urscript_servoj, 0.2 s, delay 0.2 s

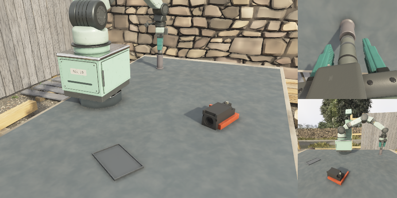R joints -93 61 -20 69 22 53 55, 78 576 140, 0 0 -100, 25 -97 0, 58. Camera 638 -919 476, -36 84 -40, 92 39 -1
servoj([-1.6241, 1.0599, -0.3428, 1.2095, 0.3795, 0.9282, 0.9638])
rq_move(96)

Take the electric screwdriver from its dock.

servoj([-1.6295, 1.0589, -0.3465, 1.2156, 0.3768, 0.9182, 0.9672])
rq_move(189)
